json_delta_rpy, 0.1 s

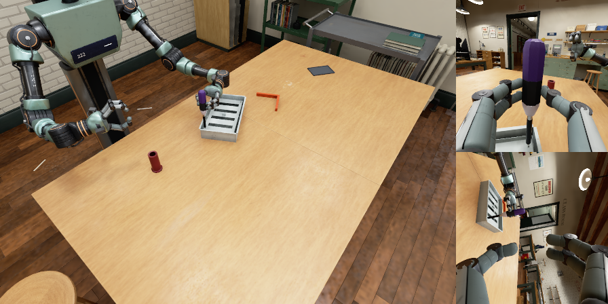R 584 -155 276, 35 94 4, 11 -8 99, 40, tips 0 -29 129, 12 28 131, -12 28 131. L 663 150 179, 33 -94 2, -94 -33 1, 24, tips 0 20 146, 12 -21 146, -12 -21 146. Base. Camera 1371 -516 877, -45 53 -72, 77 64 -1

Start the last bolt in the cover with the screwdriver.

{"left": {"grip": 0.07}}
